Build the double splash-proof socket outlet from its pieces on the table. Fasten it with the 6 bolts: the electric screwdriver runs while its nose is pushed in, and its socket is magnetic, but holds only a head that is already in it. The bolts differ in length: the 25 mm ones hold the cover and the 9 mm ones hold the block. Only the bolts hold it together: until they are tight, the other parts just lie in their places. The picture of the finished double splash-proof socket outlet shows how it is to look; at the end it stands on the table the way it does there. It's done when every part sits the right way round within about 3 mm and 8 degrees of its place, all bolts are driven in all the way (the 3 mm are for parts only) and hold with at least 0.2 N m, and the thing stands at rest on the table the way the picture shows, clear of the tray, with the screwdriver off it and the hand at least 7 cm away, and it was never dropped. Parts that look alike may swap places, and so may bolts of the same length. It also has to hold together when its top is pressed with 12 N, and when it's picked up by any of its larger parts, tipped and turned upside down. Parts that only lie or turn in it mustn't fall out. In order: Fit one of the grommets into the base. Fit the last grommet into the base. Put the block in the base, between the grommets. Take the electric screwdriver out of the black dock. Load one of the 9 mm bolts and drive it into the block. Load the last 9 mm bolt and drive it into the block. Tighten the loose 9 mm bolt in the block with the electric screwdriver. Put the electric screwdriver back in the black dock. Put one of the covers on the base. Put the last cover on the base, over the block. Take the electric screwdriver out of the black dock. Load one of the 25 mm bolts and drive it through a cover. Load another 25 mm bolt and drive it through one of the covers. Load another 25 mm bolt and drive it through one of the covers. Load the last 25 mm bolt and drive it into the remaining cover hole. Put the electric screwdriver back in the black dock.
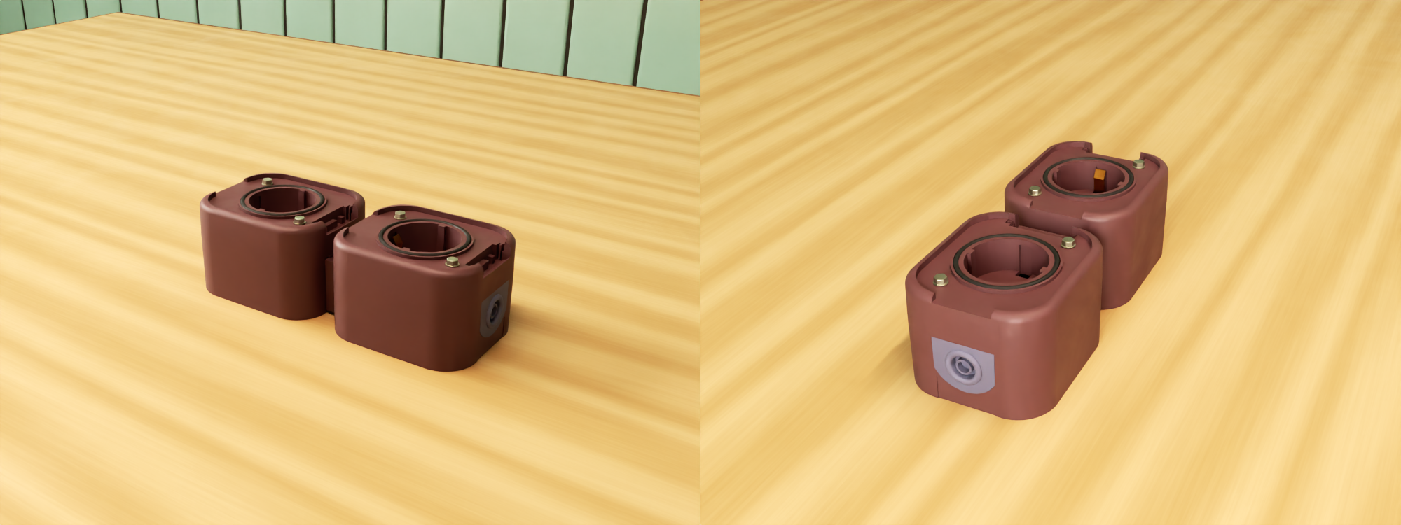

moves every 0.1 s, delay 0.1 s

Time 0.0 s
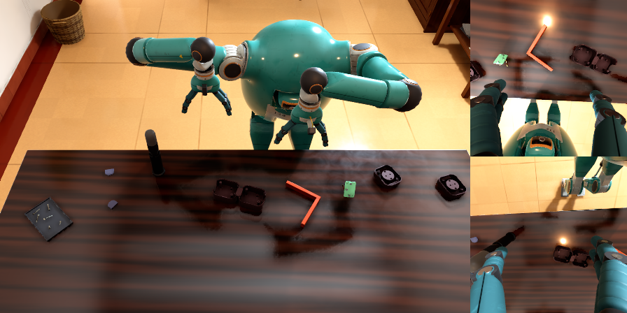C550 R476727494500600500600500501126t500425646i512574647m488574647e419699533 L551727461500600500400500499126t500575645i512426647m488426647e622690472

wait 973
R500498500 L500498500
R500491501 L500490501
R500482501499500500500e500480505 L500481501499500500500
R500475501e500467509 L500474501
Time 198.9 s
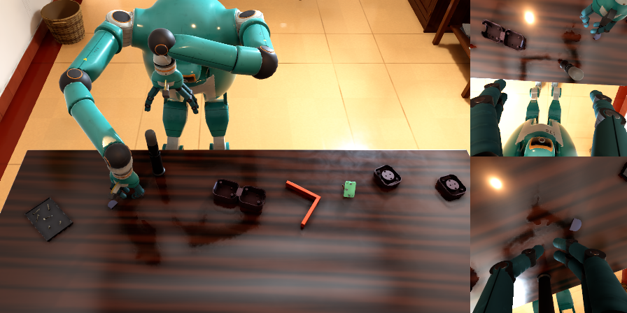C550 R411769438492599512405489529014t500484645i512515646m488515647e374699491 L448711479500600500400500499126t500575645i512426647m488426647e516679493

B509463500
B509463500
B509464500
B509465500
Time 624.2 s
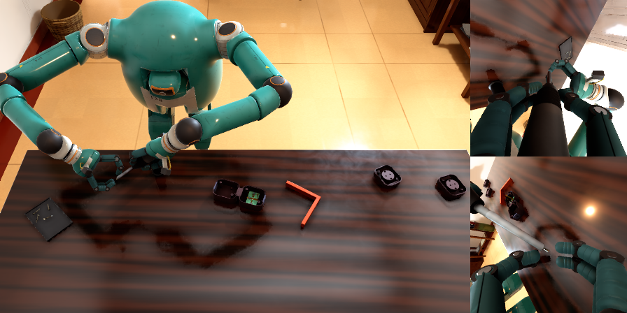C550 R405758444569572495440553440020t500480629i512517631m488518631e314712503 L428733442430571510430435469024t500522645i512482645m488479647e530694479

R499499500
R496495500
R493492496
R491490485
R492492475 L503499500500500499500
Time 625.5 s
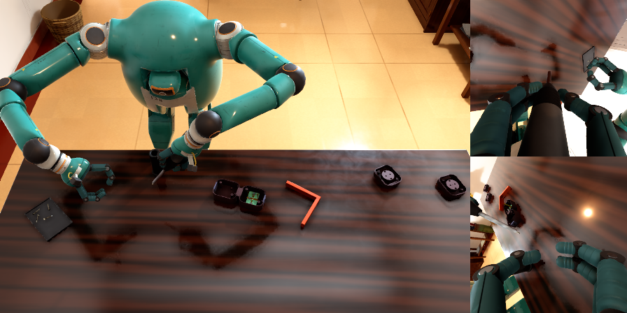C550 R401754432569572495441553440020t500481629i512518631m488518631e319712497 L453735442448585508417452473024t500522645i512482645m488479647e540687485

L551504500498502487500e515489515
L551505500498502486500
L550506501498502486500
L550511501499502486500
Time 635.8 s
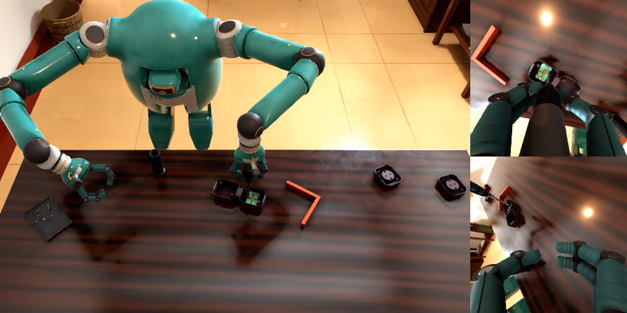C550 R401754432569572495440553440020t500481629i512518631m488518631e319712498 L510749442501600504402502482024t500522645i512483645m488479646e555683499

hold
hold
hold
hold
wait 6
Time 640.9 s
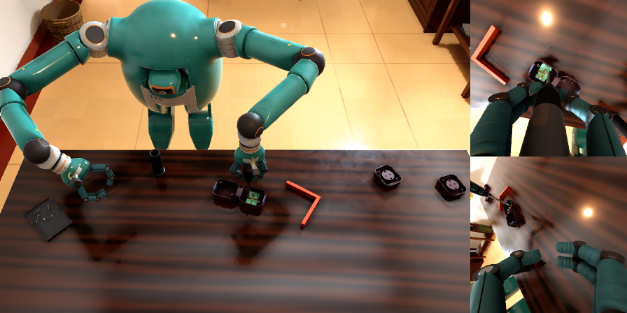C550 R401754432569572495440553440020t500481629i512518631m488518631e319712498 L510749442501600504402502482024t500522645i512483645m488479646e555683499

hold
hold
hold
hold
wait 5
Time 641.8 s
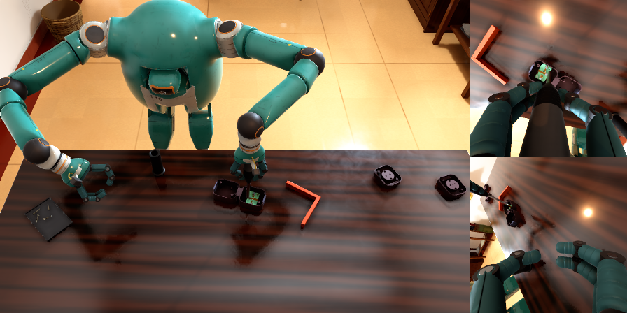C550 R401754432569572495440553440020t500481629i512518631m488518631e319712498 L510749442501600504402502482024t500522645i512483645m488479646e555683499

hold
hold
hold
hold
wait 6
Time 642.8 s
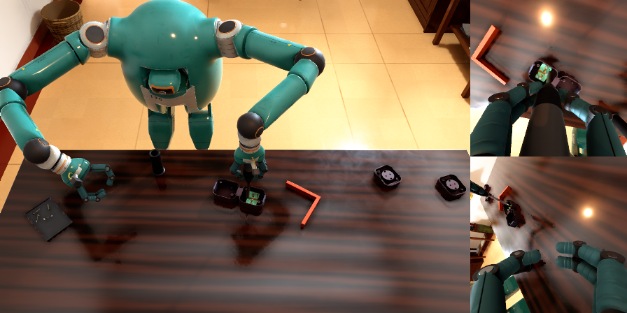C550 R401754432569572495440553440020t500481629i512518631m488518631e319712498 L510749442501600504402502482024t500522645i512483645m488479646e555683499

hold
hold
hold
hold
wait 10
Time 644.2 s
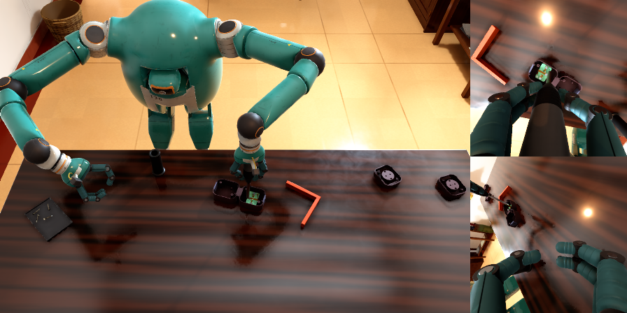C550 R401754432569572495440553440020t500481629i512518631m488518631e319712498 L510749442501600504402502482024t500522645i512483645m488479646e555683499

hold
hold
hold
hold
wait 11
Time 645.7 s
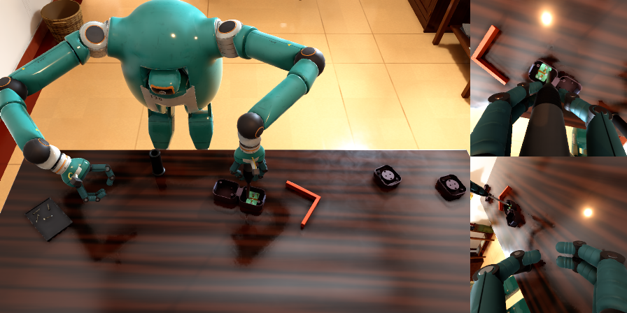C550 R401754432569572495440553440020t500481629i512518631m488518631e319712498 L510749442501600504402502482024t500522645i512483645m488479646e555683499

hold
hold
hold
hold
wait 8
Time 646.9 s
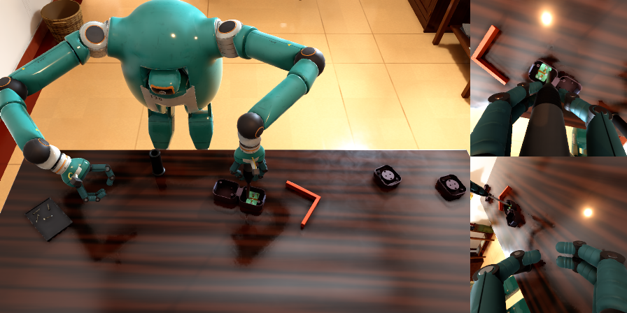C550 R401754432569572495440553440020t500481629i512518631m488518631e319712498 L510749442501600504402502482024t500522645i512483645m488479646e555683499

hold
hold
hold
hold
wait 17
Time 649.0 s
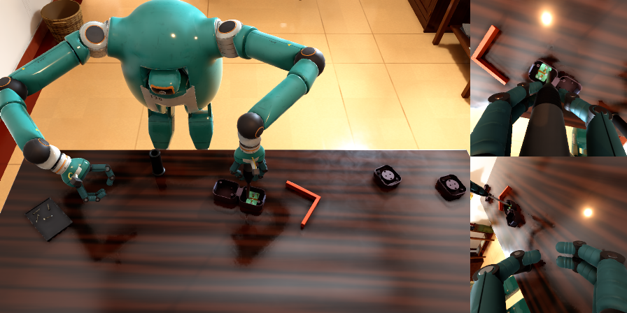C550 R401754432569572495440553440020t500481629i512518631m488518631e319712498 L510749442501600504402502482024t500522645i512483645m488479646e555683499

hold
hold
hold
hold
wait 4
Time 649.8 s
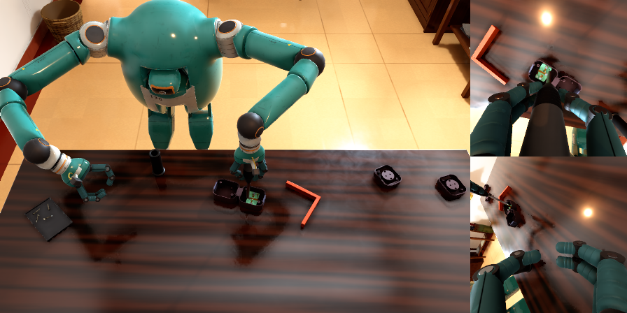C550 R401754432569572495440553440020t500481629i512518631m488518631e319712498 L510749442501600504402502482024t500522645i512483645m488479646e555683499

hold
hold
hold
hold
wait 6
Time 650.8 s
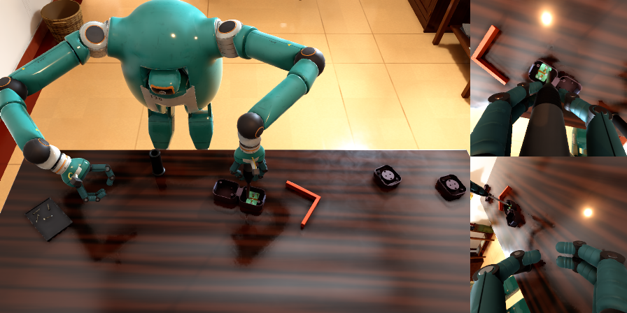C550 R401754432569572495440553440020t500481629i512518631m488518631e319712498 L510749442501600504402502482024t500522645i512483645m488479646e555683499

hold
hold
hold
hold
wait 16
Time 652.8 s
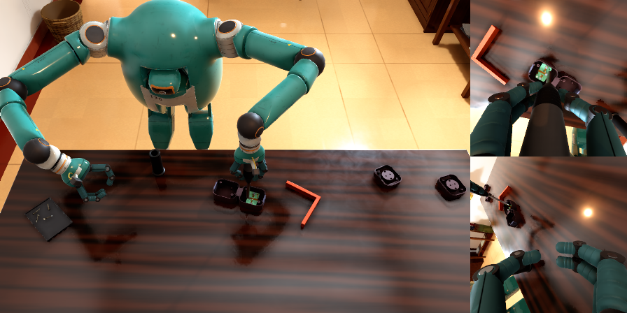C550 R401754432569572495440553440020t500481629i512518631m488518631e319712498 L510749442501600504402502482024t500522645i512483645m488479646e555683499

hold
hold
hold
hold
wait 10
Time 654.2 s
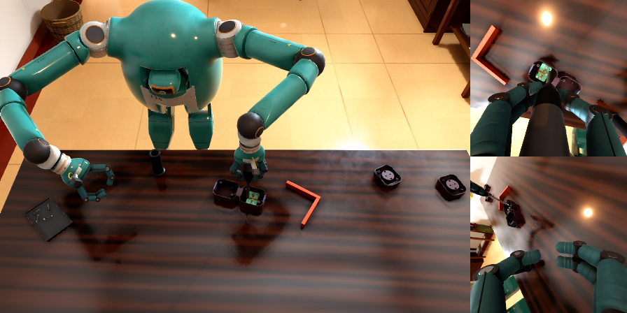C550 R401754432569572495440553440020t500481629i512518631m488518631e319712498 L510749442501600504402502482024t500522645i512483645m488479646e555683499

Lt500481492i500511496
hold
hold
hold
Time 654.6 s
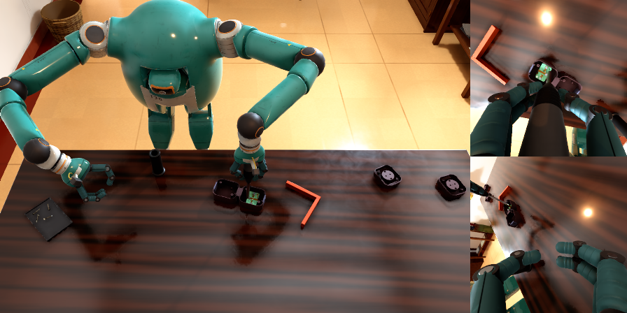C550 R401754432569572495440553440020t500481629i512518631m488518631e319712498 L510749442501600504402502482024t500522645i512483645m488479647e555683499

hold
hold
hold
hold
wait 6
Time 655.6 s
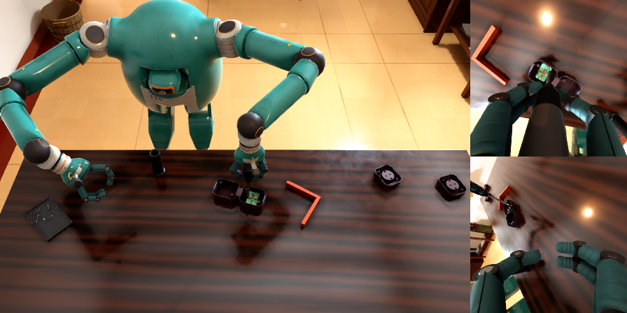C550 R401754432569572495440553440020t500481629i512518631m488518631e319712498 L510749442501600504402502482024t500522645i512483645m488479647e555683499

hold
hold
hold
hold
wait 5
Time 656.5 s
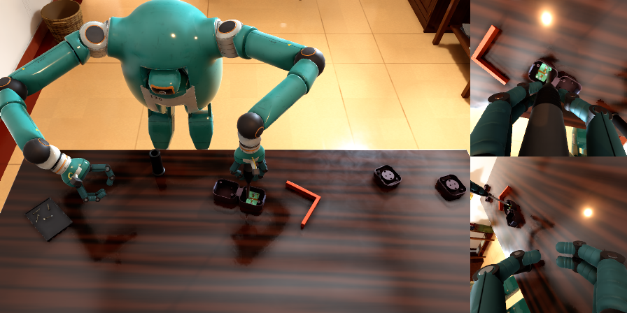C550 R401754432569572495440553440020t500481629i512518631m488518631e319712498 L510749442501600504402502482024t500522645i512483645m488479647e555683499

hold
hold
hold
hold
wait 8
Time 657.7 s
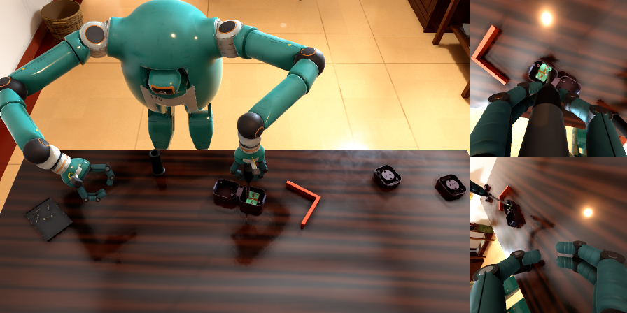C550 R401754432569572495440553440020t500481629i512518631m488518631e319712498 L510749442501600504402502482024t500522645i512483645m488479647e555683499

hold
hold
hold
hold
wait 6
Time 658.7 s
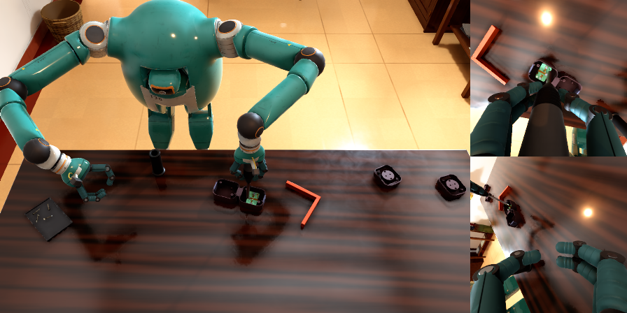C550 R401754432569572495440553440020t500481629i512518631m488518631e319712498 L510749442501600504402502482024t500522645i512483645m488479647e555683499

hold
hold
hold
hold
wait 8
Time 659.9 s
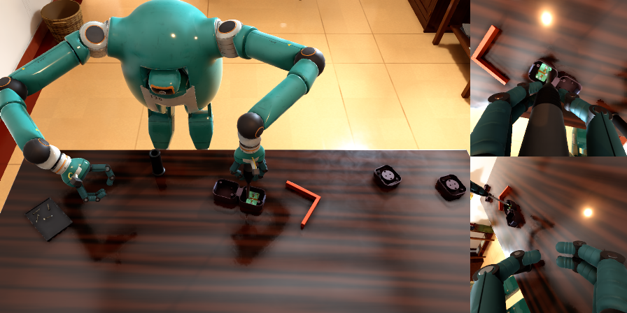C550 R401754432569572495440553440020t500481629i512518631m488518631e319712498 L510749442501600504402502482024t500522645i512483645m488479647e555683499

hold
hold
hold
hold
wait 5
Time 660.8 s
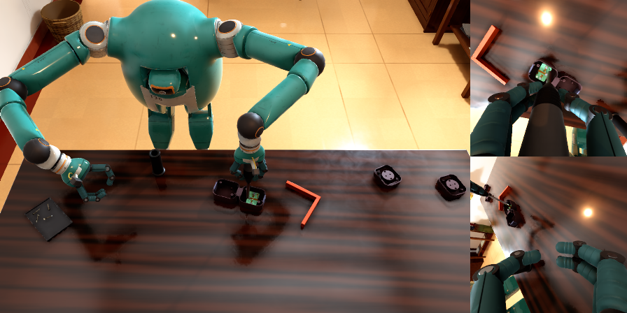C550 R401754432569572495440553440020t500481629i512518631m488518631e319712498 L510749442501600504402502482024t500522645i512483645m488479647e555683499

hold
hold
hold
hold
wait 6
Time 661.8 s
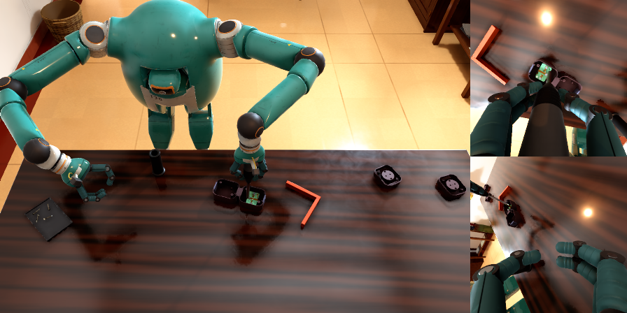C550 R401754432569572495440553440020t500481629i512518631m488518631e319712498 L510749442501600504402502482024t500522645i512483645m488479647e555683499

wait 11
Lt500482493
hold
hold
hold
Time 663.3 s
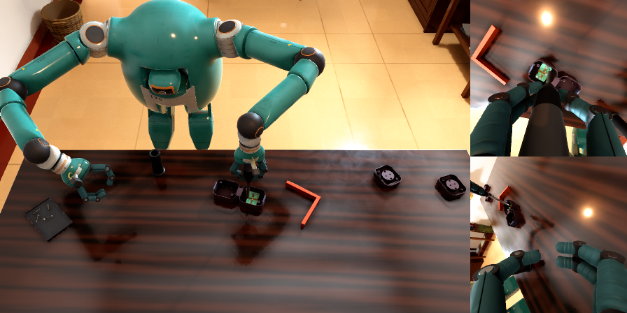C550 R401754432569572495440553440020t500481629i512518631m488518631e319712498 L510749442501600504402502482024t500522645i512483645m488479647e555683499

hold
hold
hold
hold
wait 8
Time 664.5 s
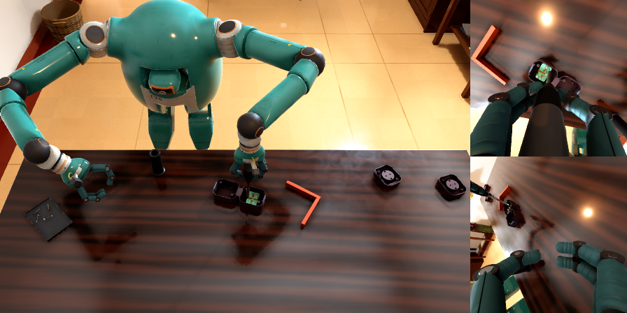C550 R401754432569572495440553440020t500481629i512518631m488518631e319712498 L510749442501600504402502482024t500522645i512483645m488479647e555683499

hold
hold
hold
hold
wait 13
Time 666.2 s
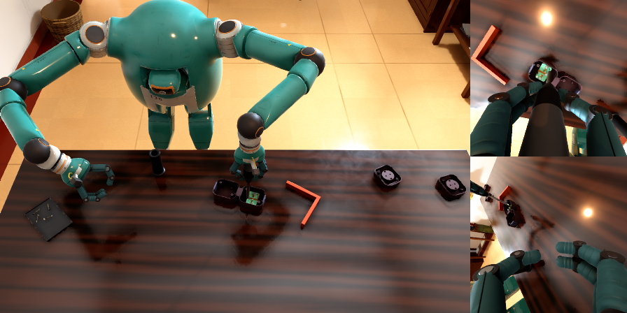C550 R401754432569572495440553440020t500481629i512518631m488518631e319712498 L510749442501600504402502482024t500522645i512483645m488479647e555683499

hold
hold
hold
hold
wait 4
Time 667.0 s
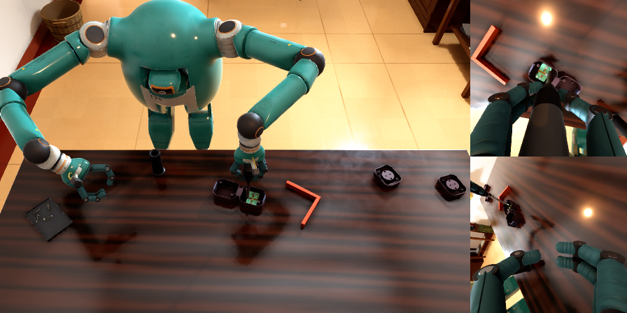C550 R401754432569572495440553440020t500481629i512518631m488518631e319712498 L510749442501600504402502482024t500522645i512483645m488479647e555683499

hold
hold
hold
hold
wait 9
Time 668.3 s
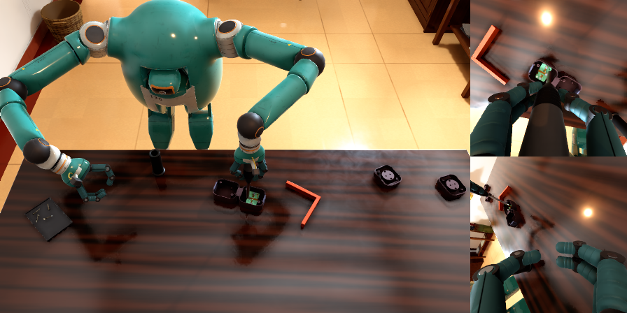C550 R401754432569572495440553440020t500481629i512518631m488518631e319712498 L510749442501600504402502482024t500522645i512483645m488479647e555683499

hold
hold
hold
hold
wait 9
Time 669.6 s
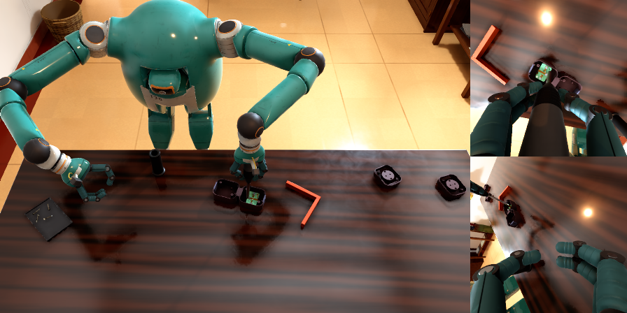C550 R401754432569572495440553440020t500481629i512518631m488518631e319712498 L510749442501600504402502482024t500522645i512483645m488479647e555683499

hold
hold
hold
hold
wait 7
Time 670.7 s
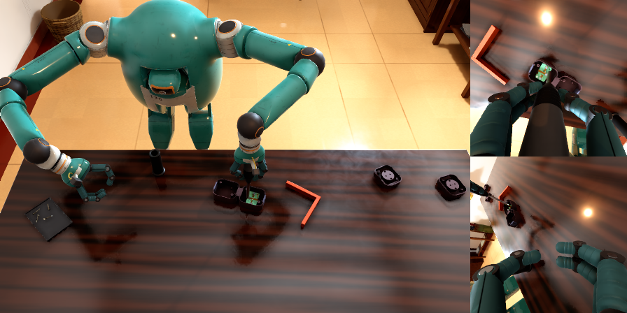C550 R401754432569572495440553440020t500481629i512518631m488518631e319712498 L510749442501600504402502482024t500522645i512483645m488479647e555683499

hold
hold
hold
hold
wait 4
